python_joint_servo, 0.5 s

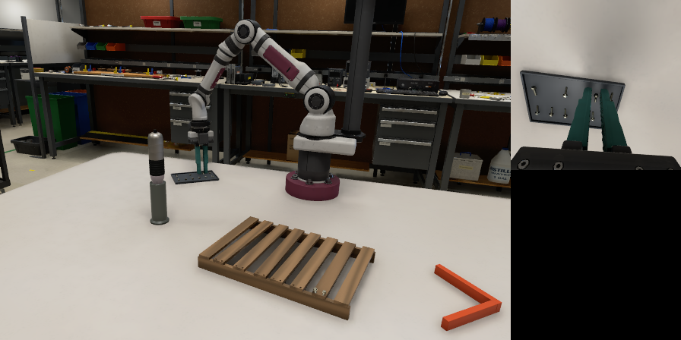R joints 96 46 101 -3 44 -154, -19 -391 16, 9 8 -99, -65 76 0, 12. Camera 1126 136 428, -91 -27 -31, -29 96 3
arm.servo_j([1.672, 0.802, 1.770, -0.060, 0.769, -2.691])
arm.gripper.move(0.012)

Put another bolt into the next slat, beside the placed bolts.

arm.servo_j([1.672, 0.805, 1.769, -0.062, 0.766, -2.687])
arm.gripper.move(0.005)
